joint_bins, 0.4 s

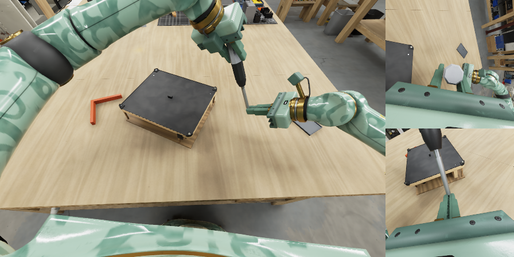R joints 50 60 -51 117 -111 47 -31, 513 -158 892, 41 71 -58, 87 -50 0, 2. L joints 96 17 -70 89 107 -79 71, 563 -74 1046, 23 -62 -75, -43 -75 49, 28. Torso joints 255. Base. Camera 172 6 1276, 54 5 -84, 9 -100 0

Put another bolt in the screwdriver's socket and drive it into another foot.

128 129 128 129 128 128 129 9 128 128 128 128 128 128 128 0 128 128 128 128
